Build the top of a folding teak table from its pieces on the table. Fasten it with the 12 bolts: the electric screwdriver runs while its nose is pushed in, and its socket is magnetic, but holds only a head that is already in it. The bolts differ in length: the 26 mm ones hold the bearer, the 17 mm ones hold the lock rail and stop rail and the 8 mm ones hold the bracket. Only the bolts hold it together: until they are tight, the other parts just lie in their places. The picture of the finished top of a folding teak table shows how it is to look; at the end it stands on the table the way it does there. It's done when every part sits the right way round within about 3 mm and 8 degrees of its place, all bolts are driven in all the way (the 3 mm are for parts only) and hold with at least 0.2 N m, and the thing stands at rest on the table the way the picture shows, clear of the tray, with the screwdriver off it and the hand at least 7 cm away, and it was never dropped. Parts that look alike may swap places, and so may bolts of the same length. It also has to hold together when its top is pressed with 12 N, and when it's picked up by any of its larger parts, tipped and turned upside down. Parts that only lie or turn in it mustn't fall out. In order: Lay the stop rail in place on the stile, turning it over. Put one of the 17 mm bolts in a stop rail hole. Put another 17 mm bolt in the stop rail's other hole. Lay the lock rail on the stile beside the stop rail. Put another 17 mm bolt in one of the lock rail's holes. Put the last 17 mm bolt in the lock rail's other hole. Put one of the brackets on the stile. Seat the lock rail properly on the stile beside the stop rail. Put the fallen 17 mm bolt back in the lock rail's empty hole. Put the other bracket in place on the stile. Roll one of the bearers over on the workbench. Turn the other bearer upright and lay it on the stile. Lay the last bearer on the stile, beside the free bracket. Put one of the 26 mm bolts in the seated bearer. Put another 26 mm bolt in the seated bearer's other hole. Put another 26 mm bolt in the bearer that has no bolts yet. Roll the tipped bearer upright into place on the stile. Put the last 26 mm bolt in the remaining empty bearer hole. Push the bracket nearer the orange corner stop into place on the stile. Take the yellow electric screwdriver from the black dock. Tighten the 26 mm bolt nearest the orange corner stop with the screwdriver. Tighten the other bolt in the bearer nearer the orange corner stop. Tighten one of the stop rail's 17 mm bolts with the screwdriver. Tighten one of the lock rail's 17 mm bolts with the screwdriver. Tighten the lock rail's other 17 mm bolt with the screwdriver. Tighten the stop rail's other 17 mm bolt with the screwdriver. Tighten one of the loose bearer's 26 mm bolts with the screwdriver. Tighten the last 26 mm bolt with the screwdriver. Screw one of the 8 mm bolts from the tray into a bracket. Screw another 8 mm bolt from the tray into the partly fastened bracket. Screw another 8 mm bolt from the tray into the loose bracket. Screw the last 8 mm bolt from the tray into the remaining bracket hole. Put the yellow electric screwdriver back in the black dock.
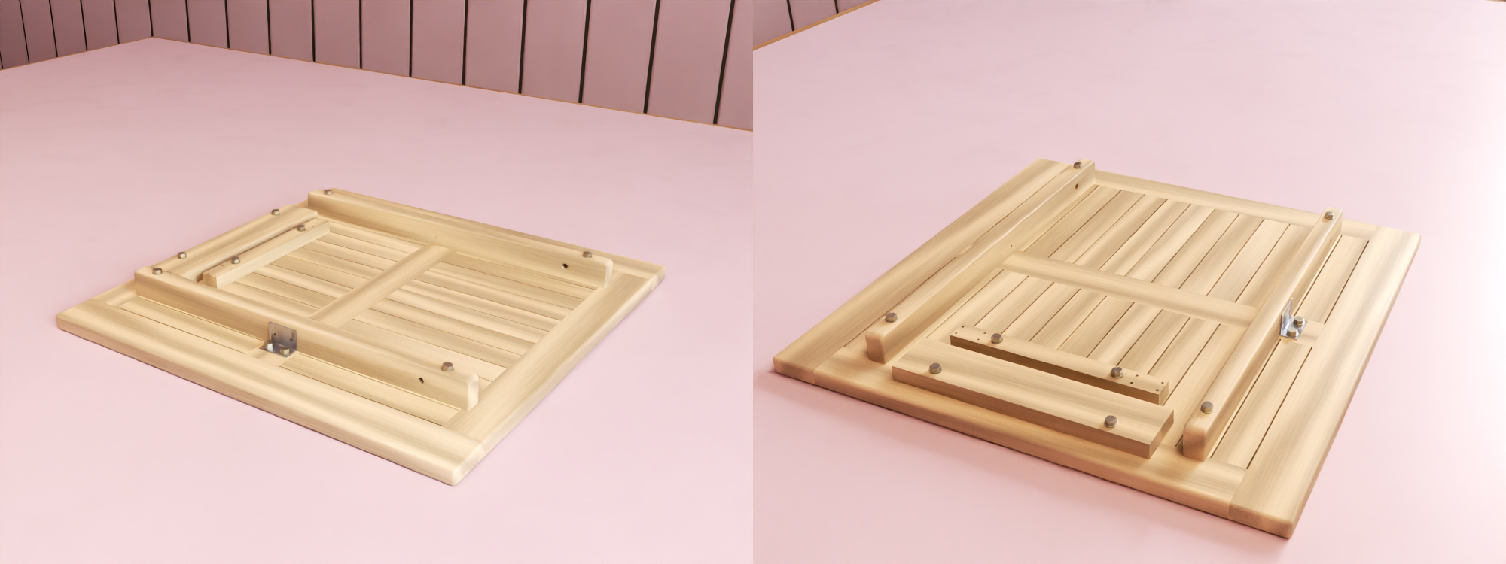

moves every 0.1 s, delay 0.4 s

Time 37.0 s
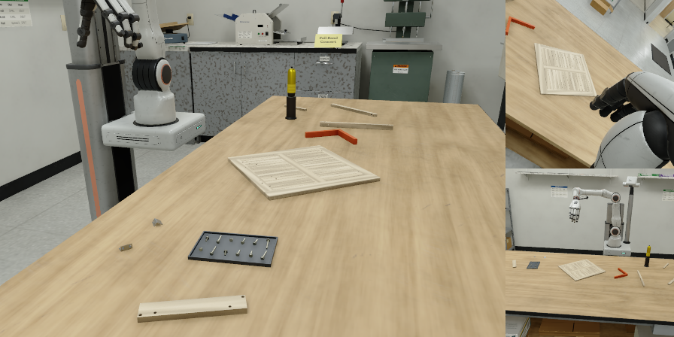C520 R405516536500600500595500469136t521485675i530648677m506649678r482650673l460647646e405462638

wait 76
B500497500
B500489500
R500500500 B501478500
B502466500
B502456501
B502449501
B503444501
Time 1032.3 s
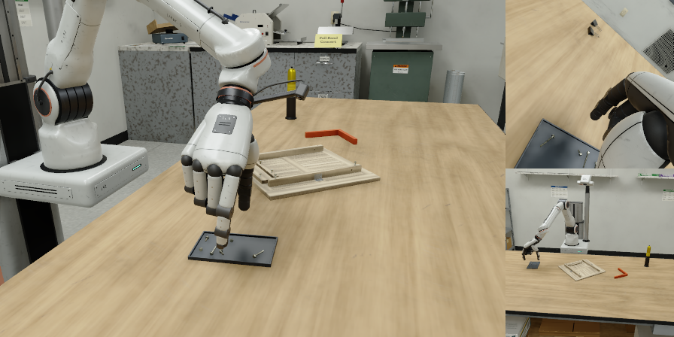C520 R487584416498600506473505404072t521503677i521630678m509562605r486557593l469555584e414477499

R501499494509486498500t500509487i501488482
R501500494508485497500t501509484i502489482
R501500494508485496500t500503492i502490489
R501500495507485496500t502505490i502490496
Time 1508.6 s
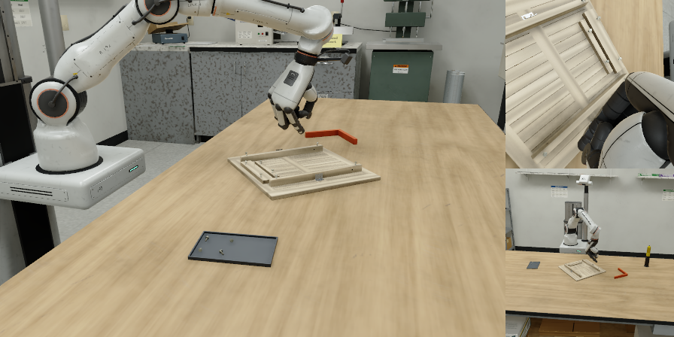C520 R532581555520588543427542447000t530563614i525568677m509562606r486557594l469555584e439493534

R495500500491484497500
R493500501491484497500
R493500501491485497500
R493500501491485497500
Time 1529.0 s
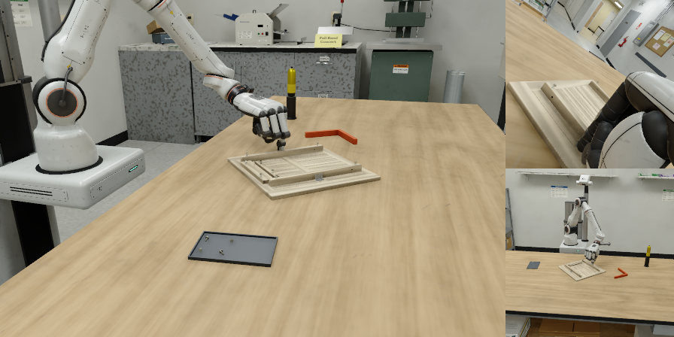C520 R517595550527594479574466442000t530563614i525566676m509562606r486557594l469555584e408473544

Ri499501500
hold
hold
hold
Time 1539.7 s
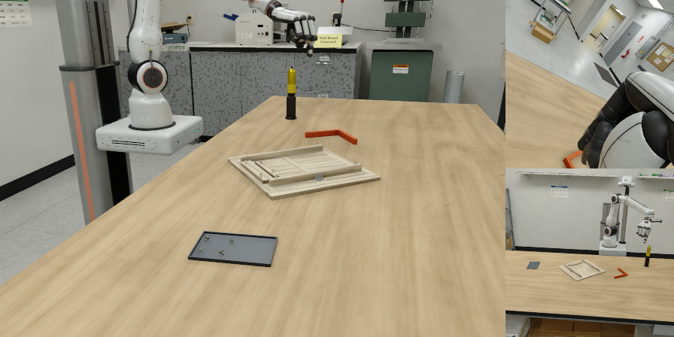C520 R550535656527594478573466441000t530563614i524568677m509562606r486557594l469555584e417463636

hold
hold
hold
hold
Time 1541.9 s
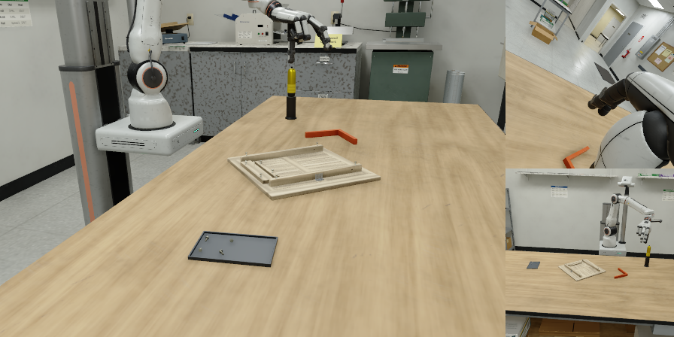C520 R550535656527594479573466441136t522485675i534648677m509649678r486557594l469555584e417463636

R498480517489498510500t500512500i500489500m500487500
R497482520488498512500t500513500i500487500m500488500
R497488521488498512500t500512500i500488500m500488500
R498494520488498512500t500510500i500488500m500488500
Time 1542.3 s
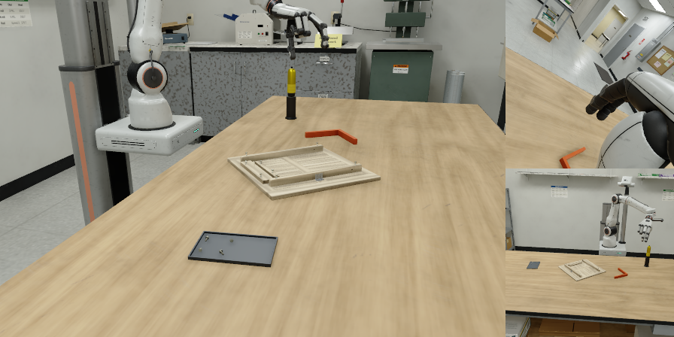C520 R550531658522594474576467444115t521499677i534635678m509636678r486557594l469555584e419463637

R498501519488498512500t500509500i500488500m500488500
R497506519488498512500t500509500i500488500m500488500
R496511520487497512500t500509500i500495500m500495500
R496515520487497512500t500502500i500495500m500495500
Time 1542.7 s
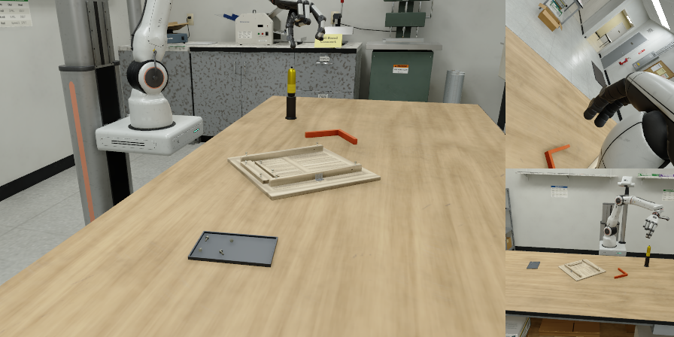C520 R548524666508591459582471451085t521515677i534621678m509621678r486557594l469555584e428466645

R497520520488498512500t500502500i500497500
R497525520488498512500t501500500i500499500m500499500
R497530519488498511500t501505500i500497500m500498500r500500497l501500498
R497534518488498511500t501510498i500495499m500496499r500500496l501501496
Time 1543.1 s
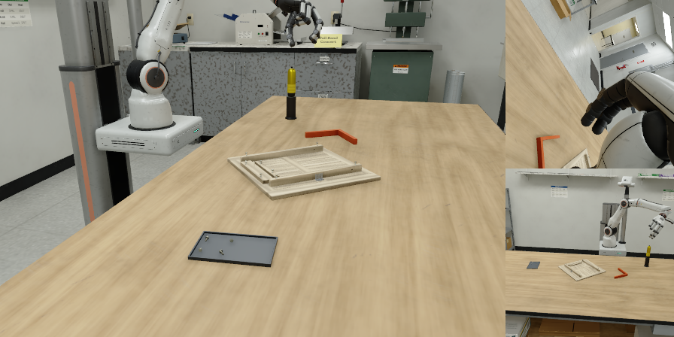C520 R546525674494582443589478459060t521526677i534607678m509606678r486557594l469555584e438473655

R497538517489498511500m500495499r500500496
R497540516490498510500t499498500i500501500m500501500r500500502l500500502
R496537513492498508500m500503501l500500503
R496531510494499506500
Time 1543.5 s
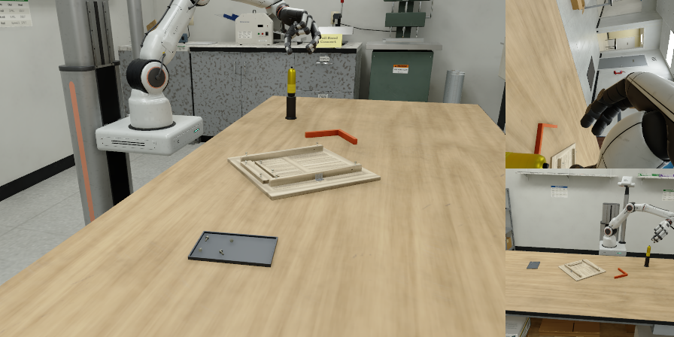C520 R545535682483568428593487465056t522528677i534605678m509605678r486557593l470555584e447482667

R497522507496499504500l500500501
R498514504497500503500
R499505501499500501500
R499501500
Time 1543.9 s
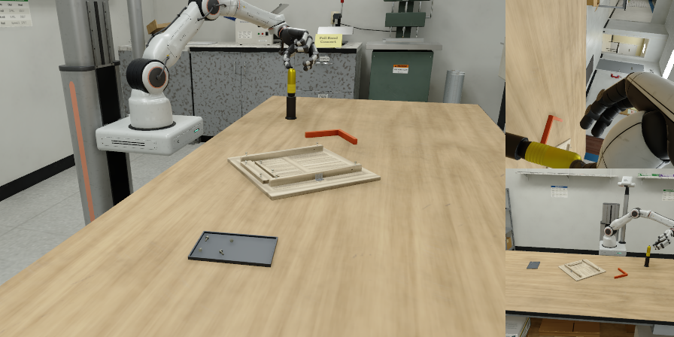C520 R543552689476552418595497469051t522531676i534603678m509603677r486557593l470556583e454495677

hold
hold
hold
hold
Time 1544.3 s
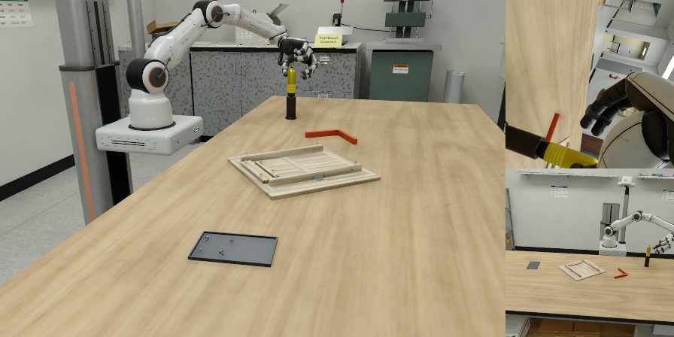C520 R543559691474547416595500470054t521529676i534604678m509604678r486557594l469556584e456500681

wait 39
R497505495
R494514489
R493518485
R493518483500500500500
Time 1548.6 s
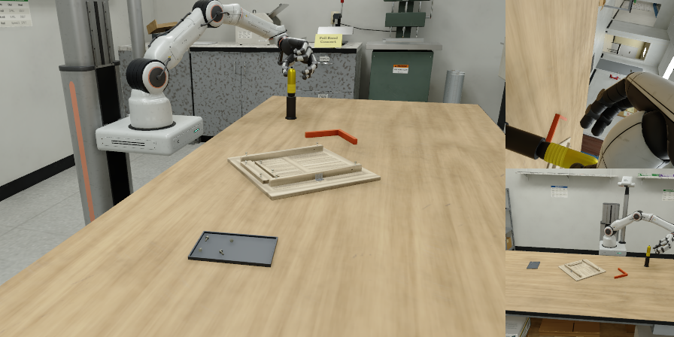C520 R543559692474547416595500470054t521529676i534604678m509604678r486557594l469556584e456500681

R493516482
R493513482
R493510483
R495505486
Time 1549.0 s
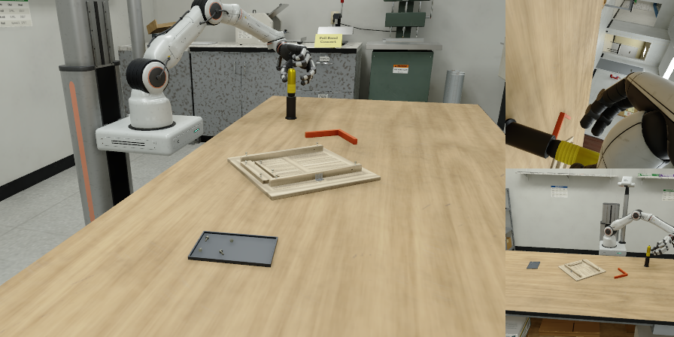C520 R541565687474547416595500470054t521529676i534604678m509604678r486557594l469556584e456498679

R497502491
hold
hold
hold
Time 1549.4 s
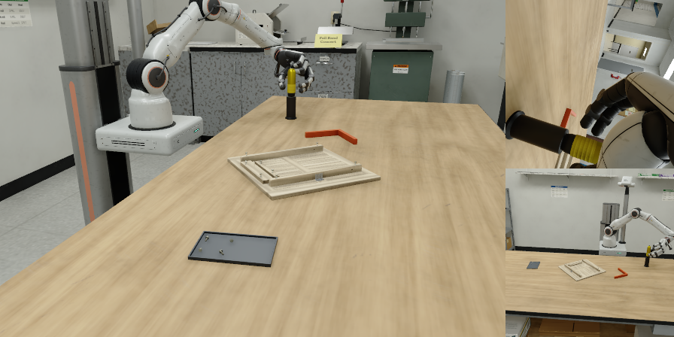C520 R538571680474547416595500470054t521529676i534604678m509604678r486557594l469556584e454494676

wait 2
Rt500503500i500498500m500497500
Rt500505500i500496500m500495500
Ri500496500
Rt500504500i500496500m500495500
Rt500503500i500496500m500495500
Rt500503500i500496500m500495500
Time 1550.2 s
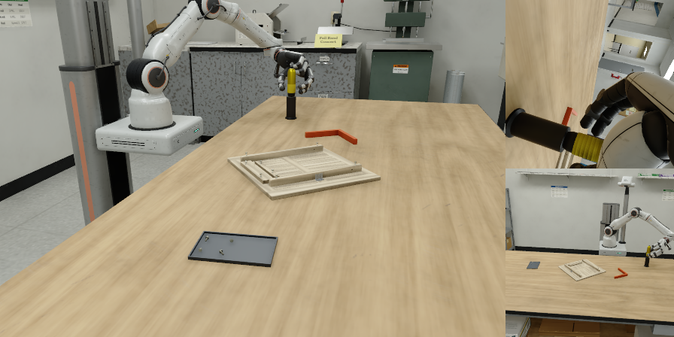C520 R538571678474547416595500470053t521529676i534604678m509604678r486557594l469556584e454493675

Rt500503500i500496500m500495500
Rt500504500i500496500m500495500
Rt500504500i500496500m500495500
Rt500504500i500496500m500495500
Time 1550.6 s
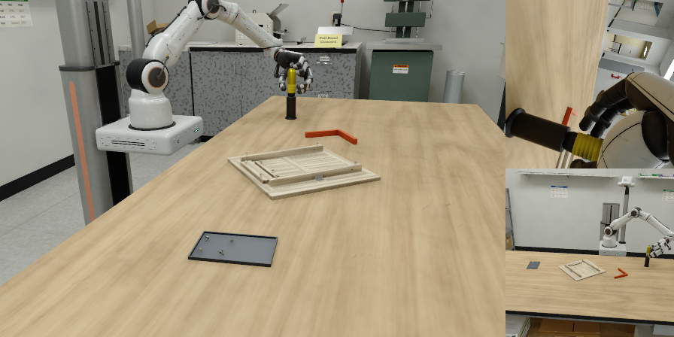C520 R538571678474547416595500470042t521535676i534598678m509597678r486557594l469556584e454493675

Rt500504500i500496500m500495500
Rt500499500i500496500m500500499
Rt500501500i500501500m500499500
Rt500505499i500499500m500498499r500500499
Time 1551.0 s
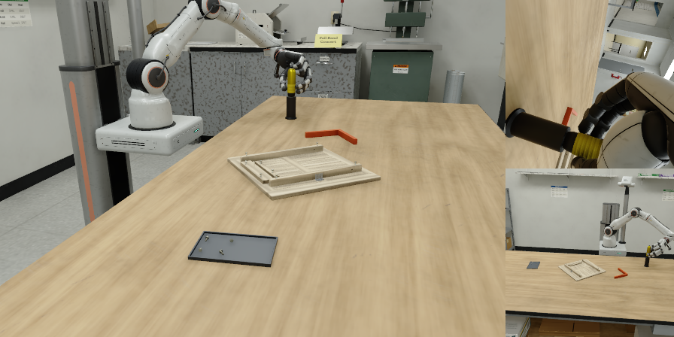C520 R538571678474547416595500470032t522539677i534593678m509591678r486557594l469556584e454493675

Rt500509498i499498499m500495499r500500496l501500497
Rt500511498i499495499m500494498l501501496
Rr500500496
Rt501510498r500500496l501501496
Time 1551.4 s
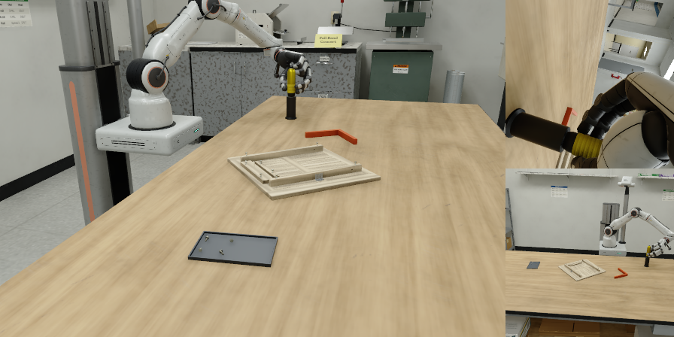C520 R538571678474547416595500470030t522539677i534590678m509589678r486557594l469556584e454493675

Rm499494498r500500496
Rr500501496l501501497
Rr500501496l500501497
Rr500501496l500501497
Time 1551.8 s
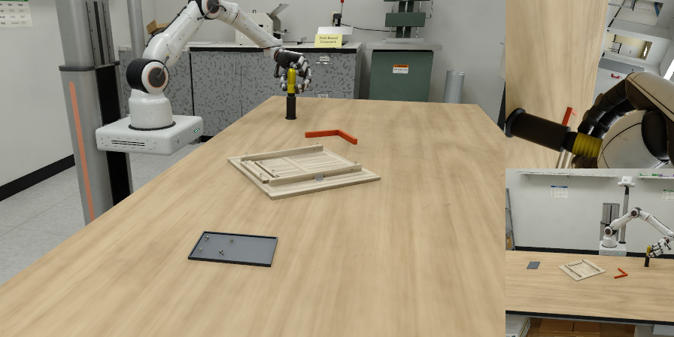C520 R538571678474547416595500470027t521541677i533590678m509588678r486557590l470557581e454493675

Rr500501496l500501497
Rl500501497
Rr499502498
Rr499502498
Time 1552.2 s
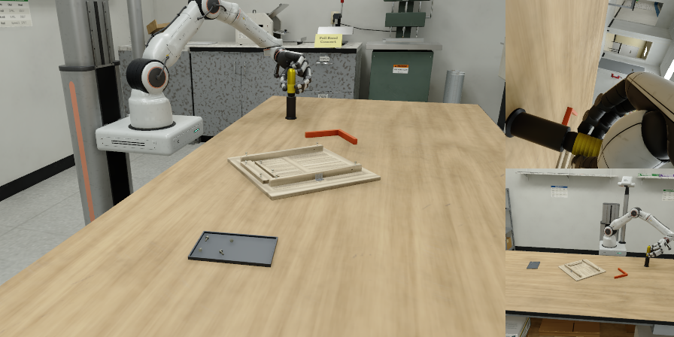C520 R538571678474547416595500470027t522541677i533590678m509588678r486558585l470558577e454493675

hold
Rr500502499
hold
hold
R499499499502500499500t500510497
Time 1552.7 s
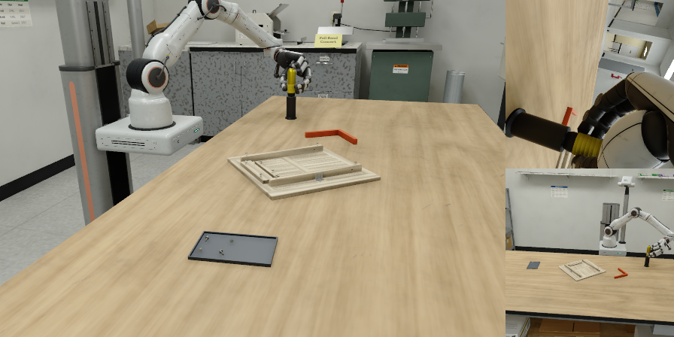C520 R538571678474547416595500470027t522541677i533590678m509588678r486560580l469559573e454493675

R499498499506500498500
R498497498509500497500
R498496498511500496500t501510498
R499494498512500496500
R499491498511500497500
R499485498507500498500
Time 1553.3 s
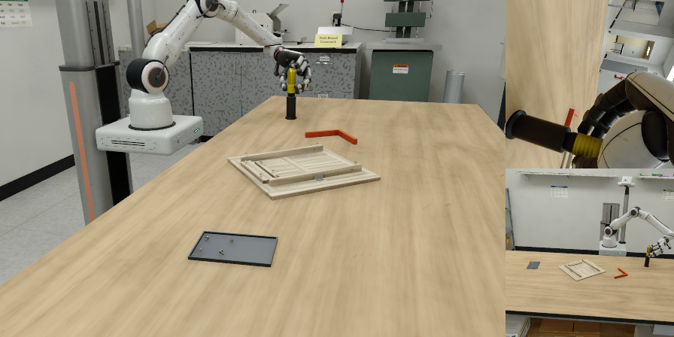C520 R538571678475552418595500470027t521541676i533590678m509588678r486561580l469559573e453491674

R499477499504500499500
R499470500
R499465500m500495498
R499462500
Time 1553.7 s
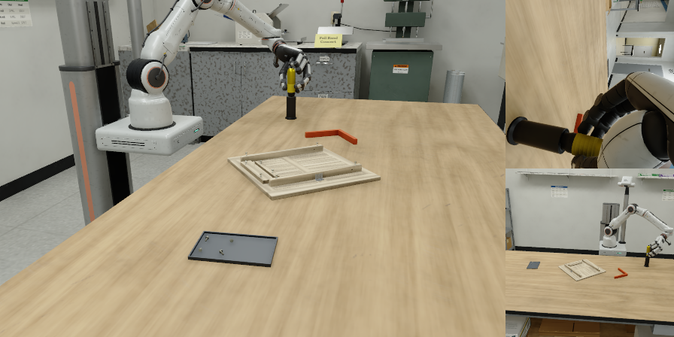C520 R538569678477565427595500470027t522541677i533590678m509588678r486561580l469559573e449484668

R499463500t499510498
R499467500
R499473499
R499481499
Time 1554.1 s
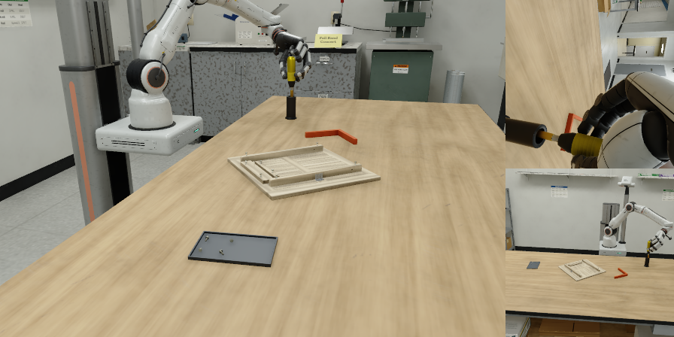C520 R538557678478567429595500470027t522541677i533590678m509588678r486561580l469559573e445480664

R500488499
hold
hold
hold
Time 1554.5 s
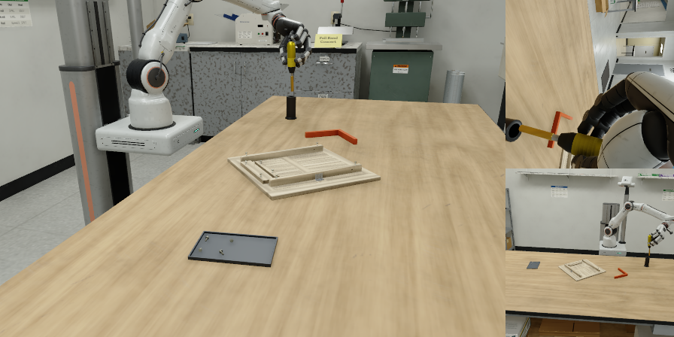C520 R537544678478567429595500470027t522541677i533590678m509588678r486561580l469559573e443478662

hold
hold
hold
hold
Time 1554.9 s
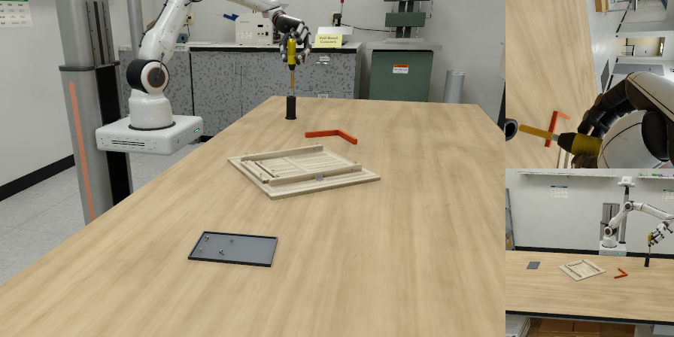C520 R538542678478567429595500470027t522541677i533590678m509588678r486561580l469559573e443477662

hold
hold
hold
Rt499510497
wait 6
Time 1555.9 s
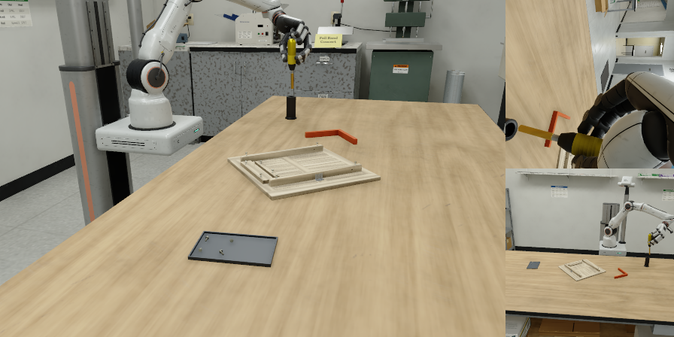C520 R538542678478567429595500470027t522541676i533590678m509588678r486561580l469559573e443478662

Rm500495499
hold
hold
hold
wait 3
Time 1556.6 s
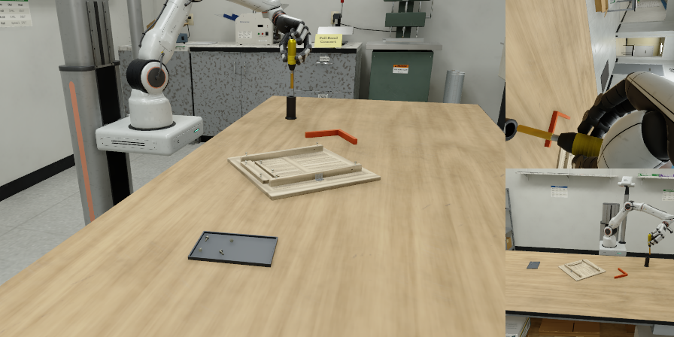C520 R538542678478567429595500470027t521541676i533590678m509588679r486561580l469559573e443478662

hold
hold
hold
Rm500494497
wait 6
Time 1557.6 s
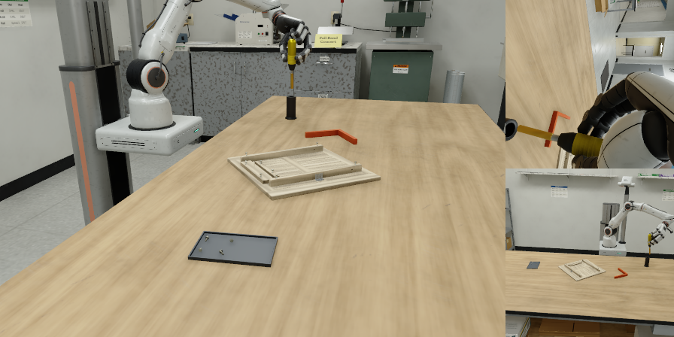C520 R538542678478567429595500470027t521541676i533590678m509588678r486561580l469559573e443478662

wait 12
R499498497
R500499492
R500501483
R501503473499500500500
R502503464
R502504459499500500500
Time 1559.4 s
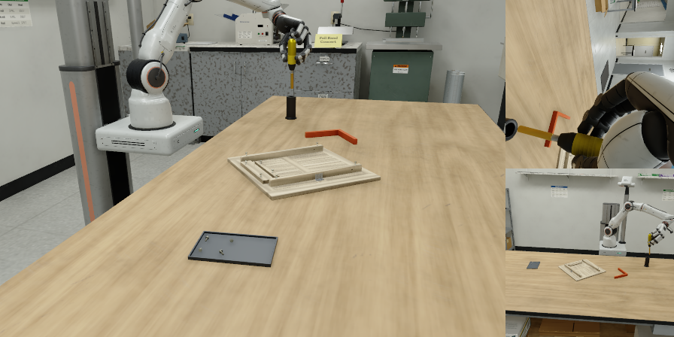C520 R538542678478567429595500470027t521541676i533590678m509588678r486561580l469559573e443477662

R503504456499500500500
R503505454
R503506454499500500500
R503505454
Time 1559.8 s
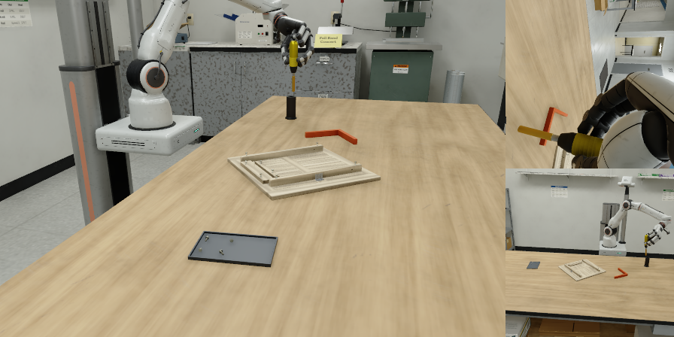C520 R539544667478566428595500470027t521541676i533590678m509588678r486561580l469559573e441474657

R503504455499500500500
R503504454498500500500
R503505454
R503505454499499500500
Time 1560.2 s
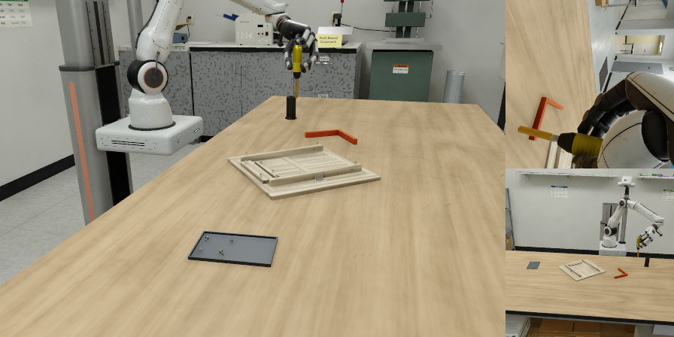C520 R540547647477565427595500470027t521541676i533590678m509588678r486561580l469559573e438471649

R503504455499499500500t499509498m499495498
R503505455498500500500
R504504455
R504504454
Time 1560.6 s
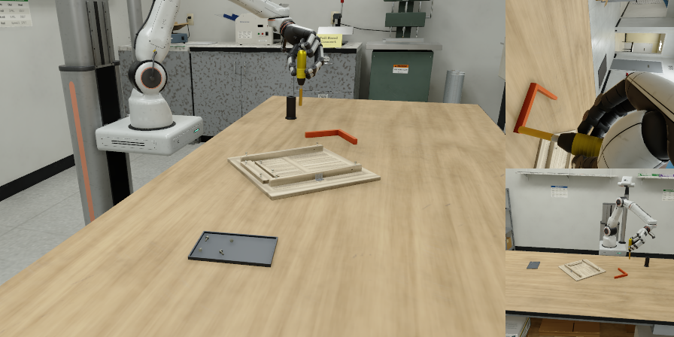C520 R542549627476563426595501470027t521541676i533590678m509588678r486561580l469559573e436468642

R503504453498500500500
R503505454
R503505455
R502505455498499500500
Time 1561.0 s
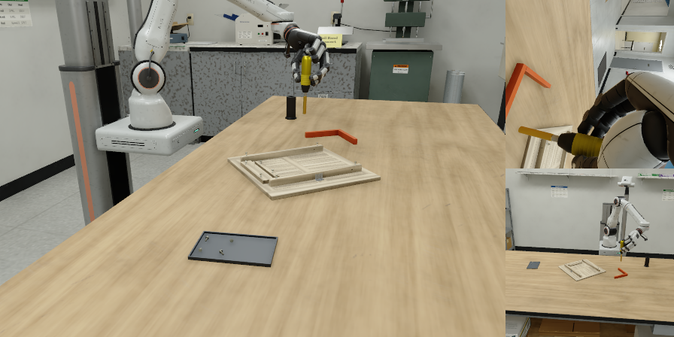C520 R543552607475562425595501469027t521541676i533590678m509588678r486561580l469559573e435467637

R503504456
R504504455
R503503457498499499500
R502503463
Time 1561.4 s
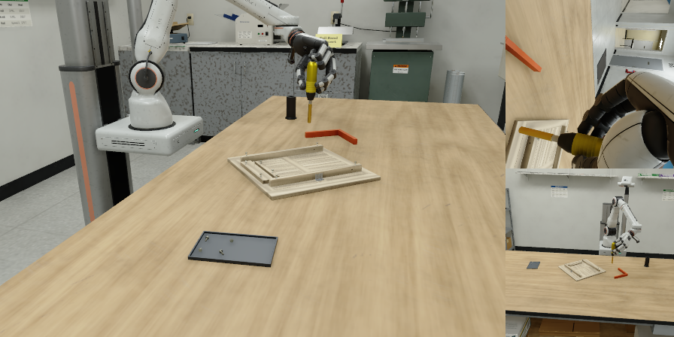C520 R545555586474560425595502469027t521541676i533590678m509588678r486561580l469559573e436467632

R502502471i500495498
R501500481
R501499489499500500500
R500498496499500500500i499496499
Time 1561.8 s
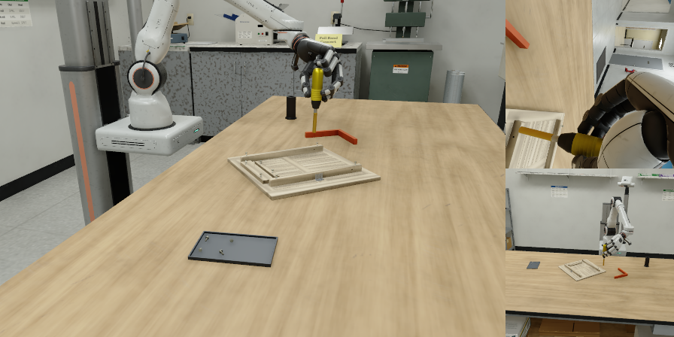C520 R546558567474559423595502469027t521541676i533590678m509588678r486561580l469559573e438468627

hold
hold
hold
R499499500
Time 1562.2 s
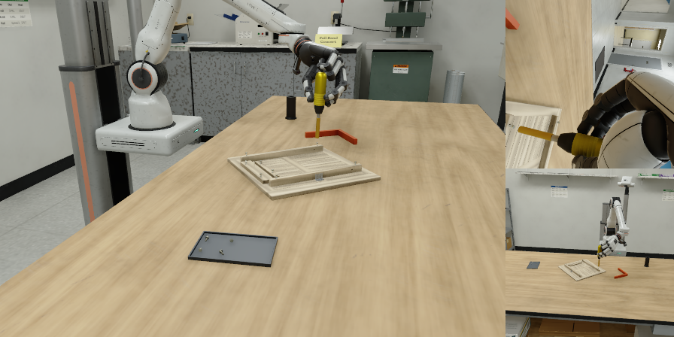C520 R547559558474558423595502469027t521541676i534590677m509588678r486561580l469559573e440469625

hold
hold
hold
Rt500510498
hold
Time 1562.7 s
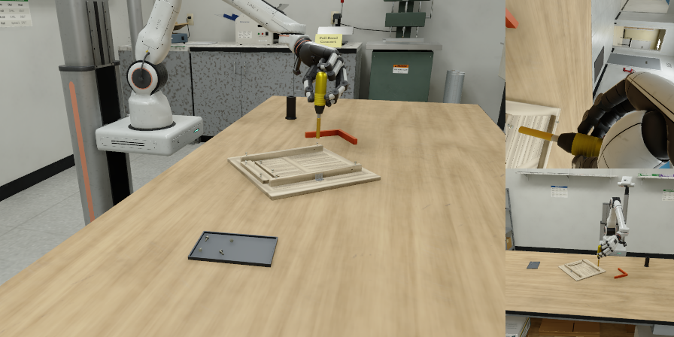C520 R547559557474558422595502469027t521541676i534590678m509588678r486561580l469559573e440469625

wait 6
R499499500t501510498
R497504500501500498500
R496507500502500497500
R497505500
hold
hold
hold
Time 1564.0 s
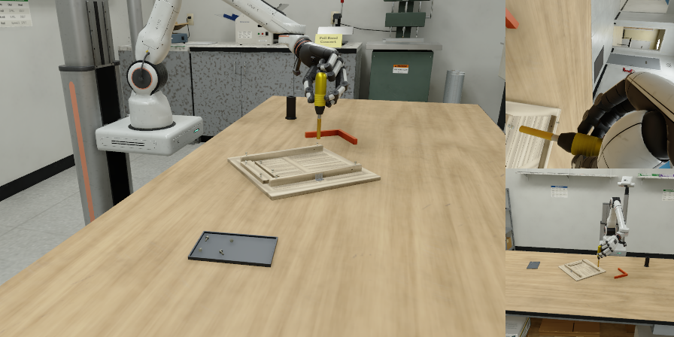C520 R547560558475558423595501469027t522541677i534590678m509588678r486561580l469559573e440469625

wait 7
R498498500
R497498501
R497499501
R498500501
R498500501
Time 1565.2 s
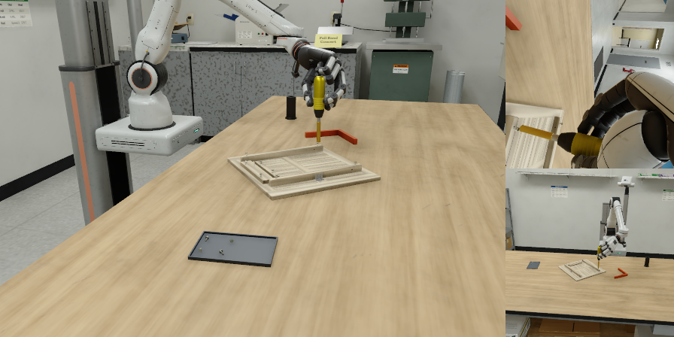C520 R546562558476560423595500469027t522541677i534590678m509588678r486561580l469559573e439469625

R499500501
R499500500
R500500500
R500500501
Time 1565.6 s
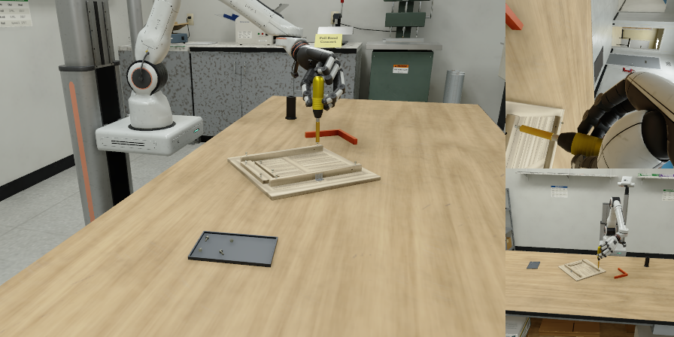C520 R546562558476560423595500470027t522541677i534590678m509588678r486561580l469559573e439469625

R499501501
R498502500
hold
hold
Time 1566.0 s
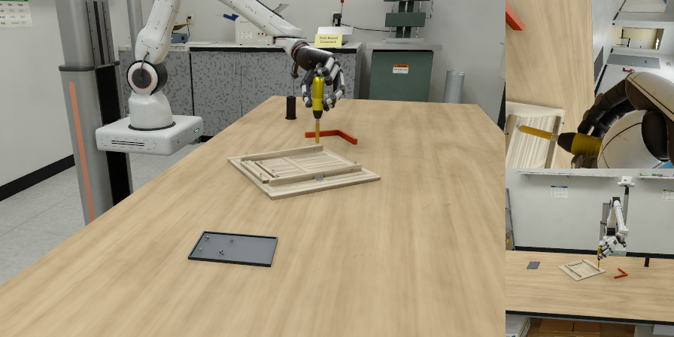C520 R546562558476560423595500469027t522541677i534590678m509588678r486561580l469559573e439469625

R499501500
hold
hold
Rt502517495i499493498m500492497r499499501l500500501
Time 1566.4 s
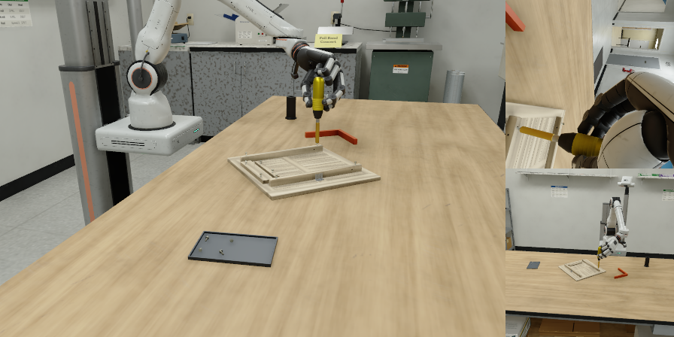C520 R546563558476559423595499470027t521541677i534590678m509588678r486561580l469559573e440469625

R498502499t503528491i498487496m500487494
R498503499t504535488i498483495m499483493
R499503500t504535488r500501499l501500500
R499503500m499482493l501500499
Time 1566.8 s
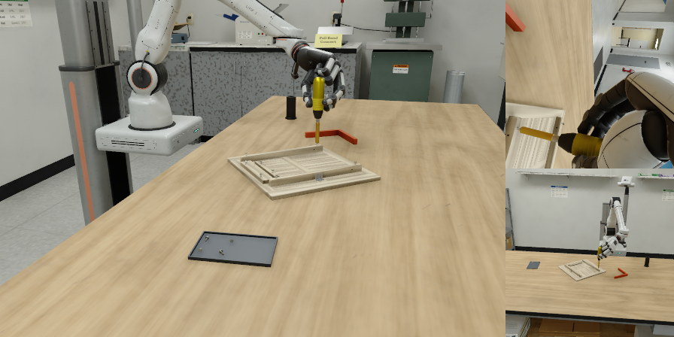C520 R546563558476559423595499470026t521541677i533590678m509588678r486561580l469559573e440469625

R498504500t505535487
Rt505536487
hold
R498503499
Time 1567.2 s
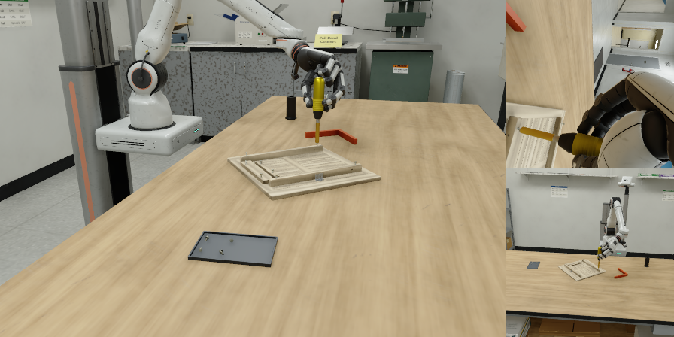C520 R546563558476559423595499470025t520542676i534589678m508587678r485561580l469559573e440469625

R498504499
hold
hold
R498504500
